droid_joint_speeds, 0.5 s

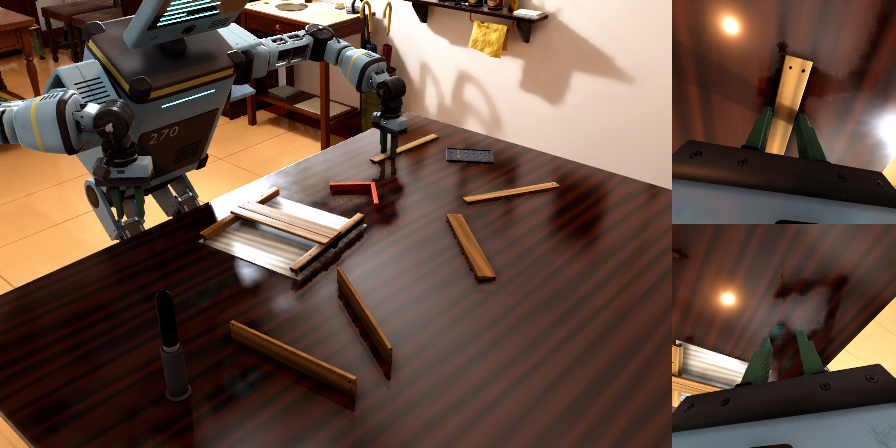R joints -19 110 61 117 106 -92 -91, 430 -362 212, 0 -1 -100, -71 -71 0, 33. L joints 105 93 -92 96 -91 73 -93, 375 603 17, -1 0 -100, -100 10 1, 32. Torso joints 351. Base. Camera 1613 -1016 920, -58 64 -50, 74 67 0

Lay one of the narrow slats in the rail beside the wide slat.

[0.00, 0.00, 0.00, 0.00, 0.00, 0.00, 0.00, 0.70, 0.00, 0.00, 0.00, 0.00, 0.00, 0.00, 0.00, 0.61, 0.000, 0.000, 0.000, 0.000]
